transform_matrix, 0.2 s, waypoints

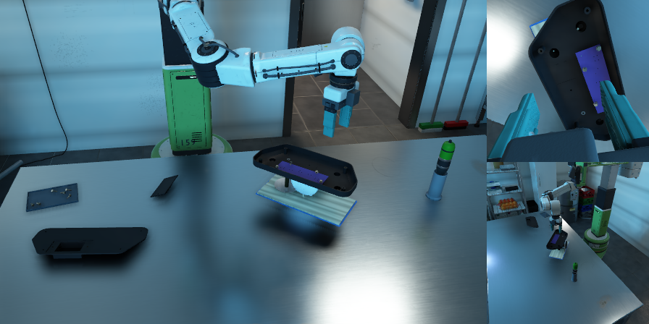R 740 390 274, 0 0 -100, 63 -77 0, 66. Base. Camera 1738 -2 844, -83 11 -55, 14 99 0
matrix: 0.773 0.635 0.003 0.740 0.635 -0.773 0.004 0.390 0.004 -0.001 -1.000 0.274; gripper: 0.066
base: 0.000 0.000 0.000

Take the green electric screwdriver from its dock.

matrix: 0.773 0.635 0.003 0.739 0.635 -0.773 0.002 0.390 0.004 0.000 -1.000 0.273
base: 0.000 0.036 0.000
